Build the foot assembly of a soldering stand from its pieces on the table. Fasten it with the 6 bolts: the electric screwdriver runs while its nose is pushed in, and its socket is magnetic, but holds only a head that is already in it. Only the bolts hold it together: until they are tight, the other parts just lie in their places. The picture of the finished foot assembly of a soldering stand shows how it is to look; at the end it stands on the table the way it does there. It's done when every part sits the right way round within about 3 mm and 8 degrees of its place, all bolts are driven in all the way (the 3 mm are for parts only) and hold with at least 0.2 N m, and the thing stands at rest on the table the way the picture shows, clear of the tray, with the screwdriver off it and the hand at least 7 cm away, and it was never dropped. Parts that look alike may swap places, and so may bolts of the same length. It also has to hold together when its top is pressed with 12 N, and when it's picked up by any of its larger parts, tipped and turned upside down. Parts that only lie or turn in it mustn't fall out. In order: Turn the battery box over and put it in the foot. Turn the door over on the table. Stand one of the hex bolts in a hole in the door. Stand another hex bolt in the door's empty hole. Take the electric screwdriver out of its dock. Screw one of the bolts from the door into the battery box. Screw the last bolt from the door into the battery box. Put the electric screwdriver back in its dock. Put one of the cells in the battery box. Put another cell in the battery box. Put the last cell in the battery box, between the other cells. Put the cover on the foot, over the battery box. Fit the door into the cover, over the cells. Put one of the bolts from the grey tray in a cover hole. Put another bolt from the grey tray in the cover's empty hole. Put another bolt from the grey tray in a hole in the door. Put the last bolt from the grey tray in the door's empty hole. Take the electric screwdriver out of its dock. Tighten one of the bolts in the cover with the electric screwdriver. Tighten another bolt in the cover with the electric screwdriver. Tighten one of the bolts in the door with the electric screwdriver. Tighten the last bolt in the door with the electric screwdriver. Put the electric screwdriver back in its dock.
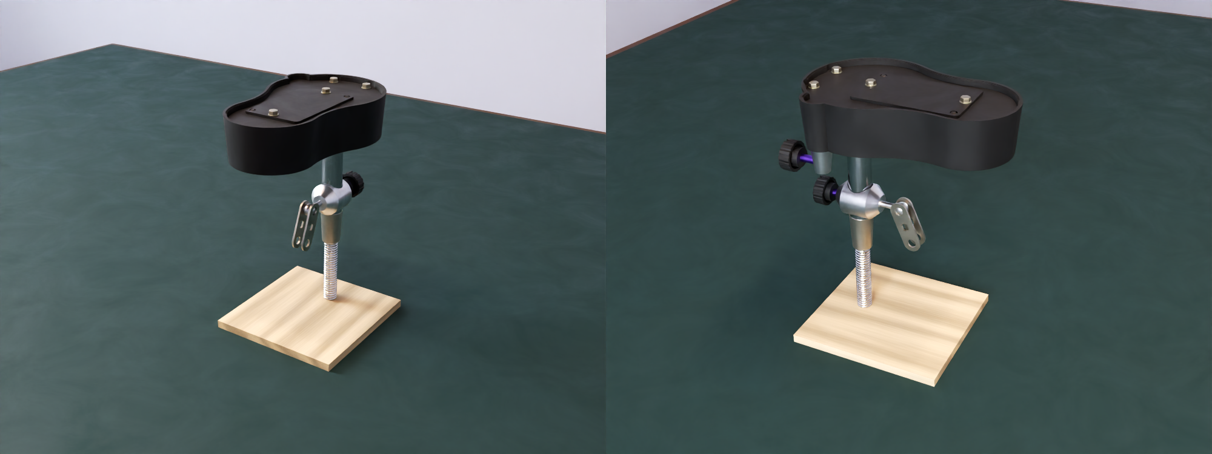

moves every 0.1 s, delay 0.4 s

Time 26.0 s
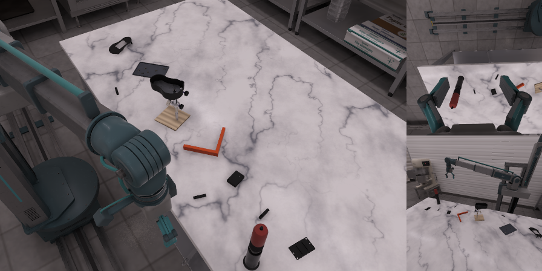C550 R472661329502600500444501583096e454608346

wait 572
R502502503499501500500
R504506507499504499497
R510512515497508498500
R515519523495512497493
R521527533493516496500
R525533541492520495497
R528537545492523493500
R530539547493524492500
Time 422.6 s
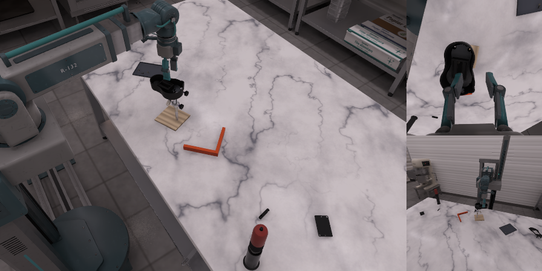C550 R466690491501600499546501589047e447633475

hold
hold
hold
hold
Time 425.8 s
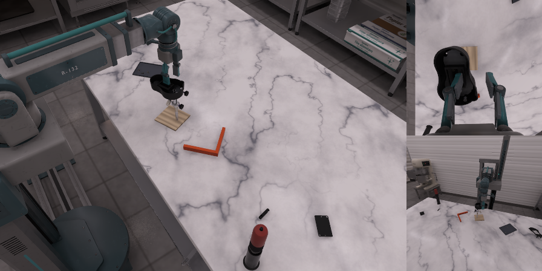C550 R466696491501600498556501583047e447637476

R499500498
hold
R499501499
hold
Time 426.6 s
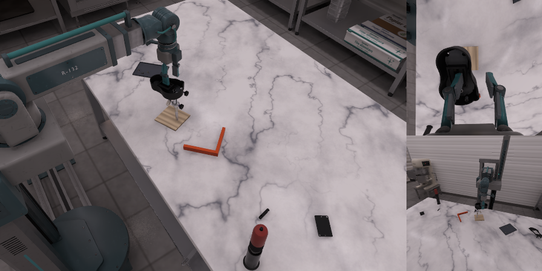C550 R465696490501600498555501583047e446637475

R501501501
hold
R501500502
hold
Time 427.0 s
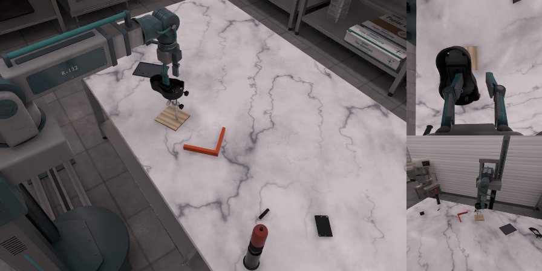C550 R465696490501600498555501583047e446637475

R501501501
R501501501
hold
hold
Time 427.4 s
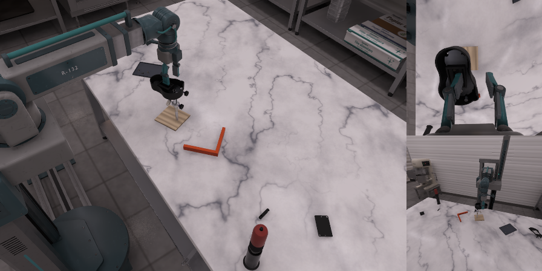C550 R466696491501600498556501583047e447637476

hold
hold
hold
hold
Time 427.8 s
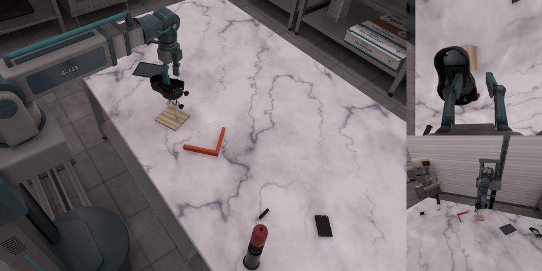C550 R466696491501600498556501583047e447637476

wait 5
R500499500
R500498500
R500494500
R500489500
R500485500500497500500
R499484499500492500500
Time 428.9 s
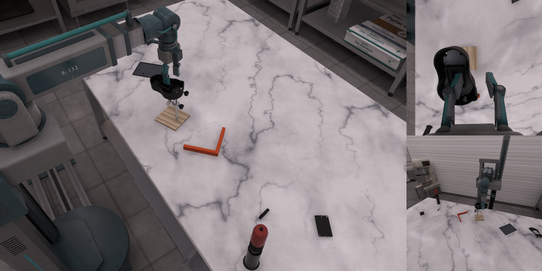C550 R466696491501600498556501583047e447637476

R498487498500481500500
R497492496500469500500
R496496495500459500500
R496498494500453500500
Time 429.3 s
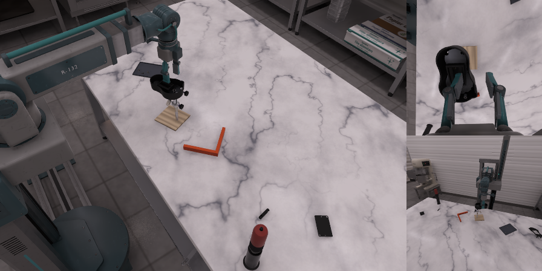C550 R466693491501600499554501584047e447634476

R495499493500450500500
R495500493501449500500
R496500493501449499500
R496500493501449499500
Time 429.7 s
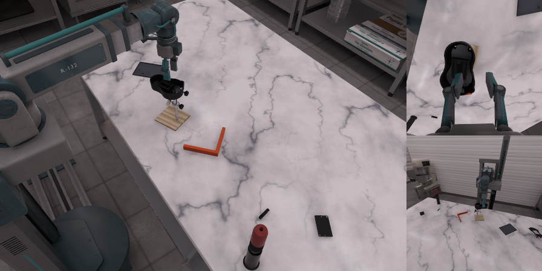C550 R465690490501600499526501597047e446632474

R496500493500449499500
R496500493500449499500
R496502493500454499500
R497504494500461499500
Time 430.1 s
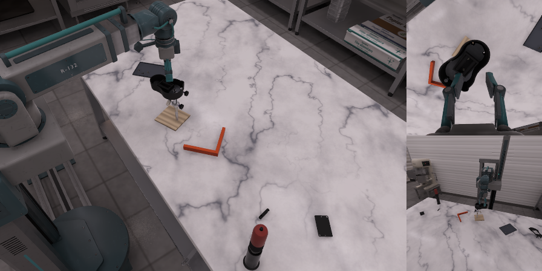C550 R464690488502600501473500596047e444632472

R498508496500474500500
R499511497500485500500
R500512499
R500511500
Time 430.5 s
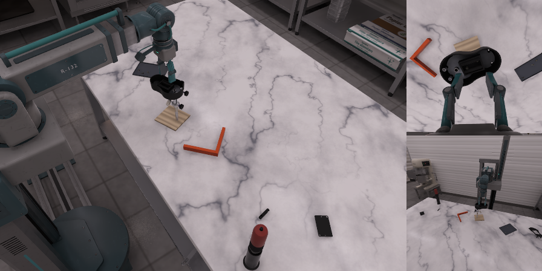C550 R463690486502600502429500570047e442633469

R500509500
hold
R500503500
hold
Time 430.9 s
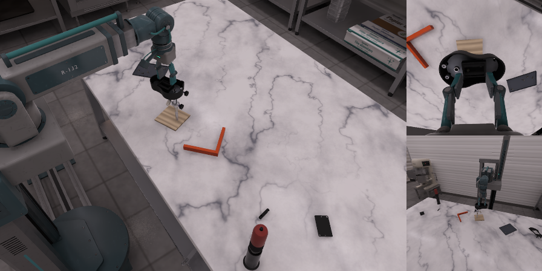C550 R463693485502600503418500557047e442635469

hold
hold
hold
hold
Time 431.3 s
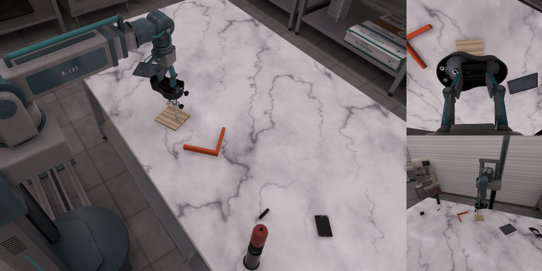C550 R463695485502600503417500556047e442636469

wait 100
R500498500
R500495500
R500492500
R500489500
R500488500
R499484500
R499477500
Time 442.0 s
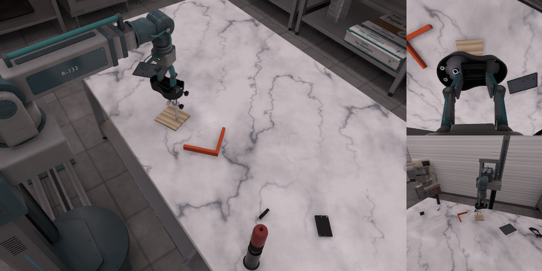C550 R463694485502600503418500557047e442635469

R499471500
R500469500
R501474500
R501483500
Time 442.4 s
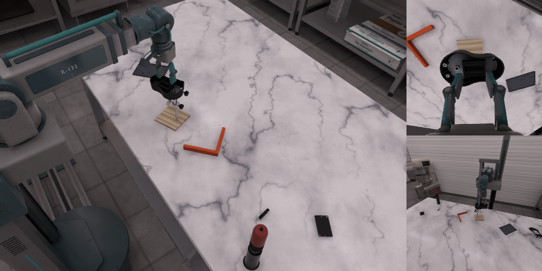C550 R463689485502600503418500557047e442632469

hold
hold
hold
hold
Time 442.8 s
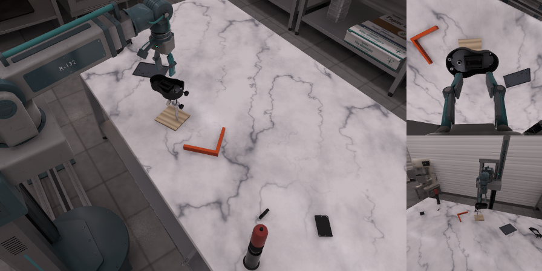C550 R463681485502600503417500557047e442625469

hold
B500499500
B500492500
B500479500
B499465500
R501500497500500500500 B499454501
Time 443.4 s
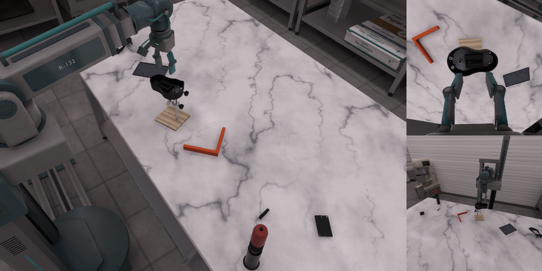C550 R463680485502600503417500557047e442624469

B500445501
B500439501
B499435500
B499434500
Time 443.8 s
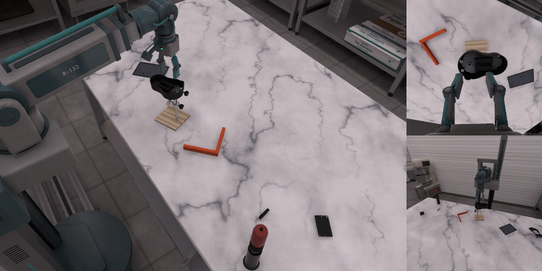C550 R469680475502600503417500556047e449624458

B500435500
B500440501
B499448501
B499459501
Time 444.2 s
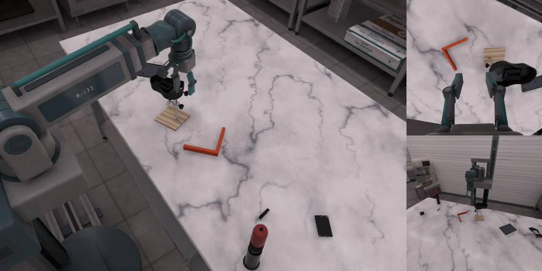C550 R484680453502600502417501556047e464624437

B500471500
B500483500
hold
hold
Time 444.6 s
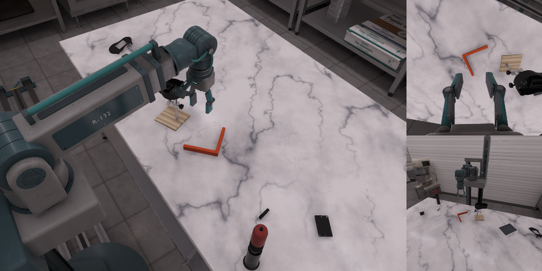C550 R496680434502600503417500556047e476624418

hold
hold
hold
R500500500
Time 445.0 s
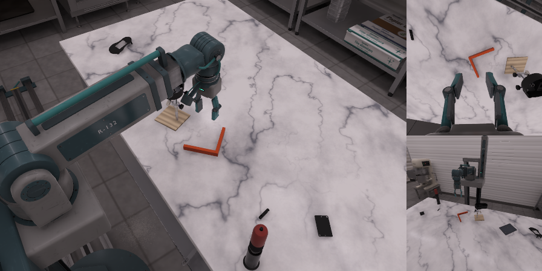C550 R499680431502600502417500556047e478624415

hold
hold
hold
hold
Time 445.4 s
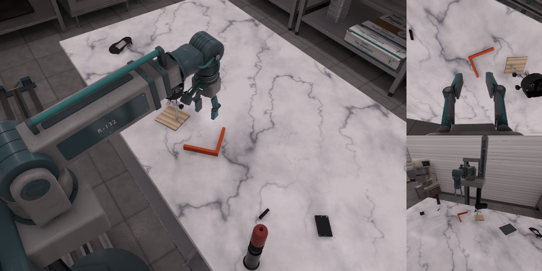C550 R499680431502600502417501556047e478624415

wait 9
R502502498500499500503
R505505494500496500500
R511511487500491500494
R518518478500485500500
R525527469499479500487
R532533461499474500500
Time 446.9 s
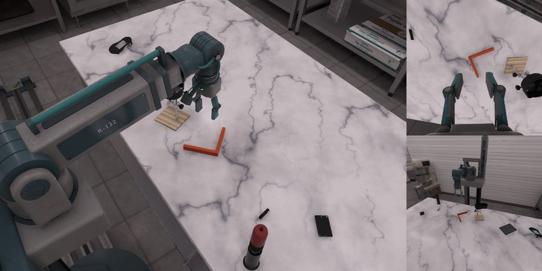C550 R500681430502600502416501554050e479625414

R536537456499470499495
R538539453499468499500
R538541452499466499496
R539542452499466500500
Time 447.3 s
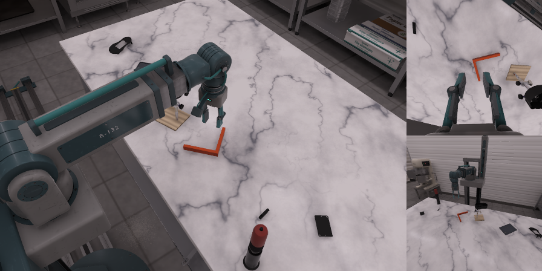C550 R506687423502600502408501539036e484630408

R539542452499466500496
R540542451499466500500
R539542451499465499496
R539542451499465499500
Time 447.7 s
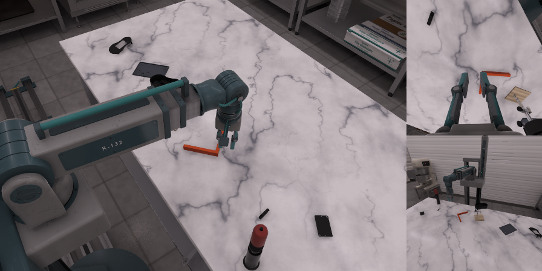C550 R517700409501600503400501505025e494640397

R538542452499465499496
R537541454499466500500
R533539459499469500500
R528535466499473500500
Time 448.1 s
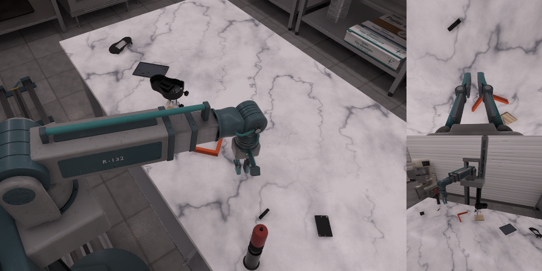C550 R529713394500600503405501469014e505651386

R521529475500480500500
R514522484500487500500
R508514491500493500503
R504508496499497500503
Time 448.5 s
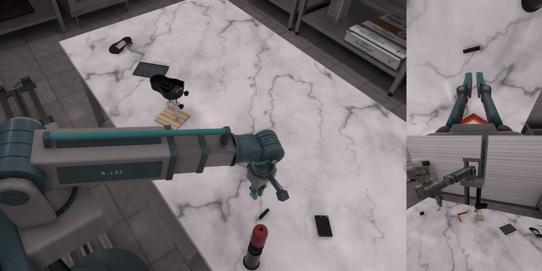C550 R540726380500600502422501437009e516661375

R501504498499499499503
R500502499500500500503
R500501500500500500503
R500500500500500500503
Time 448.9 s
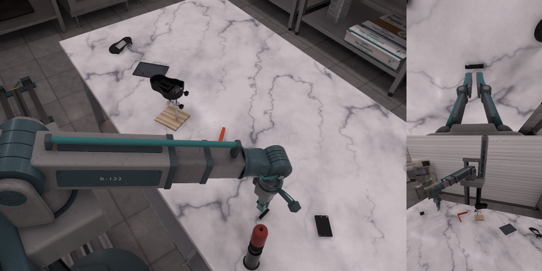C550 R543730377499600502428501431009e519666372

R500500500500500500503
R500500500500500500495
hold
hold
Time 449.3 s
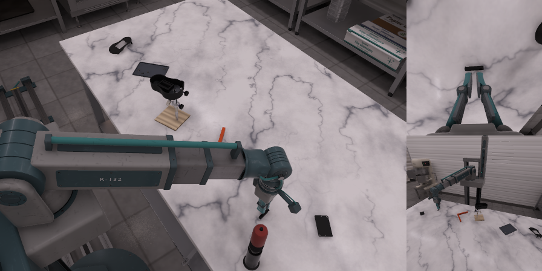C550 R543731377499600502428501431012e519666372

hold
hold
hold
hold
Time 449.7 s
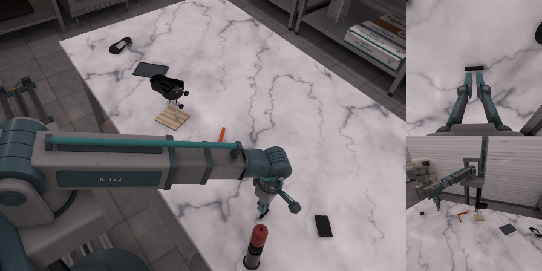C550 R543731377499600502428501431005e519666372

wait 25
R500501499
R501503498
R502506497
R502509498
R502510499
R501509500
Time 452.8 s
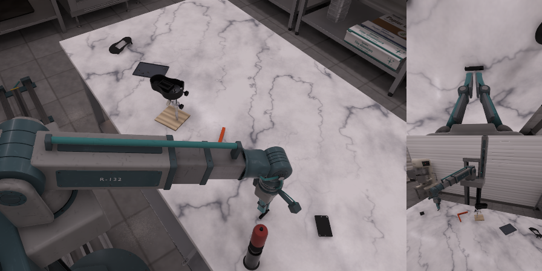C550 R543731376499600502428501431005e519667372

hold
hold
hold
hold
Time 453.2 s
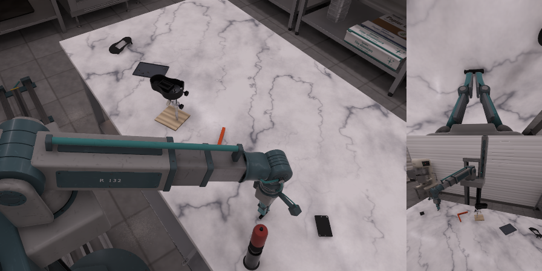C550 R544734376499600502428501431005e520669372

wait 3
R500501500
R500502500
R500503500
R500503500
R500503500
R500503500
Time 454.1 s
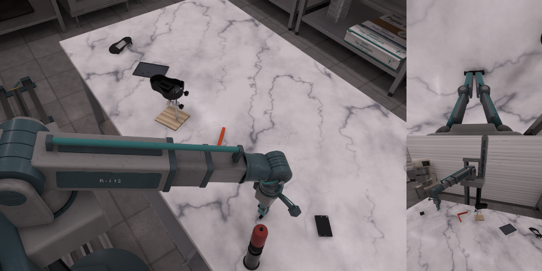C550 R544735376499600502428501431005e520670372

R500500500
hold
hold
hold
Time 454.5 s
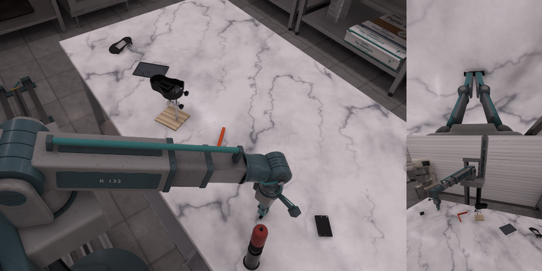C550 R544735376500600502428501431004e520670372

hold
hold
hold
hold
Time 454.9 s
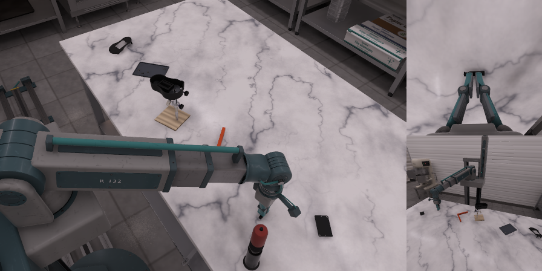C550 R544735376499600502428501431005e520670372

R500501500
R500502500
R500502499
R502502497
R504502495
R506502494
R507502493
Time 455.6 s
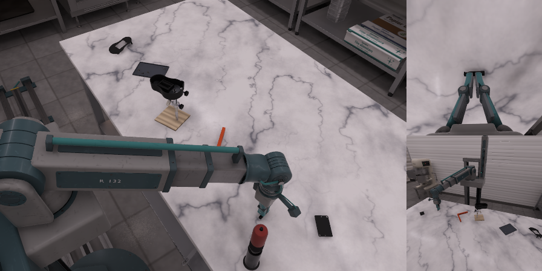C550 R544736376500600502428501431004e520670372

R507501493
R508501493
R507501494
R506501494
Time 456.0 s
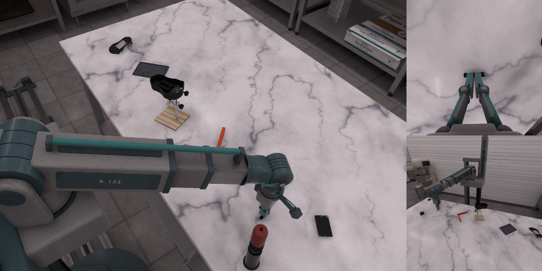C550 R545736375500600502428501431002e521670370

R505501496
R503501497
hold
R501500499
